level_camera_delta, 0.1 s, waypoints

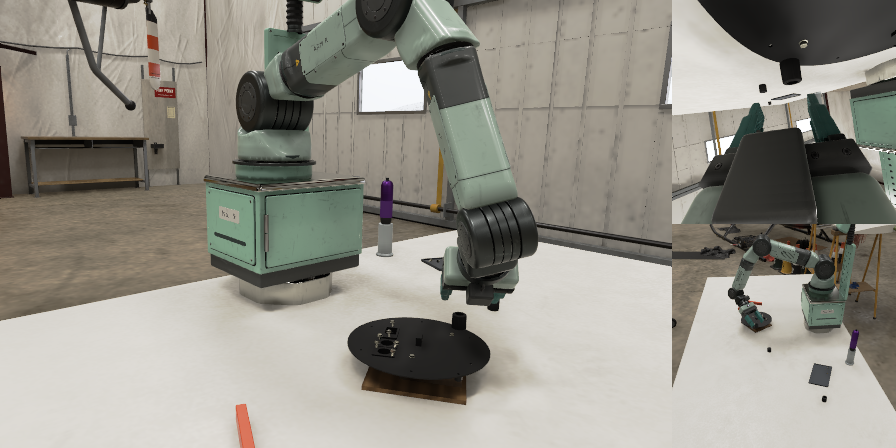R 214 243 729, 12 59 80, -99 0 15, 64. Camera 1091, 0 19 98, 100 -2 0

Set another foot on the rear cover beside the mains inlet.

R517495522483492503500
